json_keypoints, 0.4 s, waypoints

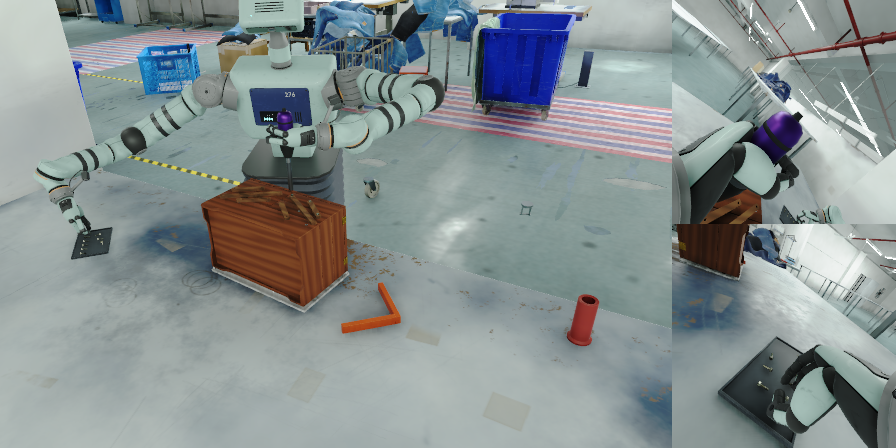R 486 -519 18, -15 31 -94, 90 43 0, 3, tips 15 28 90, 15 51 91, 5 37 62. L 573 74 366, -33 -94 7, -94 33 2, 0, tips 10 -35 97, 17 -28 98, 5 -37 69. Base. Camera 1683 390 750, -86 -13 -49, -13 99 -4
{"right": {"points": [503.9, -556.5, 131.1, 475.7, -524.2, 18.4, 496.7, -514.2, 18.4], "thumb": [15.0, 27.9, 90.1], "index": [15.1, 50.9, 91.4], "middle": [5.3, 36.7, 62.2]}, "left": {"points": [612.6, 186.8, 357.6, 563.8, 77.0, 366.0, 582.7, 70.4, 365.7], "thumb": [10.3, -35.2, 96.8], "index": [16.8, -27.7, 97.9], "middle": [4.8, -36.9, 69.1]}, "base": [0.0, 0.0, 0.000]}

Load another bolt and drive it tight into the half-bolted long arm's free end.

{"right": {"points": [498.9, -545.6, 125.0, 472.2, -512.0, 12.4, 493.1, -503.1, 12.4], "thumb": [15.1, 28.0, 90.1], "middle": [5.3, 36.0, 61.8]}, "left": {"points": [612.6, 186.9, 358.0, 563.8, 77.1, 366.1, 582.7, 70.5, 365.7], "thumb": [24.9, -52.7, 88.7], "index": [21.7, -7.7, 81.7], "middle": [5.1, -36.3, 62.0]}, "base": [0.0, -0.6, 0.000]}
